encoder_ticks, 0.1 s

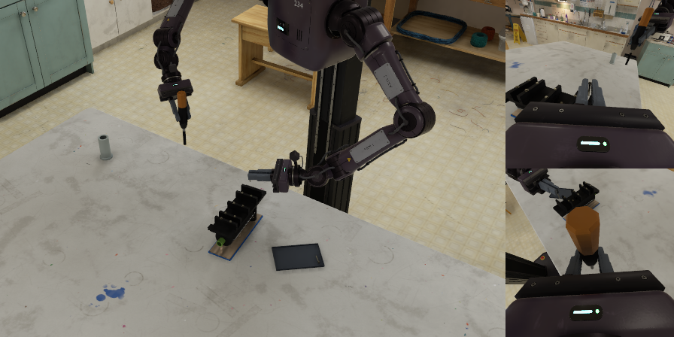R joints 45 81 -80 109 -28 23 39, 407 -219 238, 20 73 -65, 97 -26 0, 28. L joints 2 56 -72 97 30 27 -140, 367 108 169, 64 -75 -13, -75 -65 6, 6. Torso joints 890. Base. Camera 1302 1258 1332, -50 -62 -61, -78 62 1
2564,2967,1133,3283,1725,2309,2495,28,2068,2688,1225,3153,2386,2351,460,6,890,0,0,2048

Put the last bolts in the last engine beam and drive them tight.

2564,2967,1134,3283,1726,2310,2496,0,2067,2627,1217,3079,2413,2405,416,3,890,0,0,2048
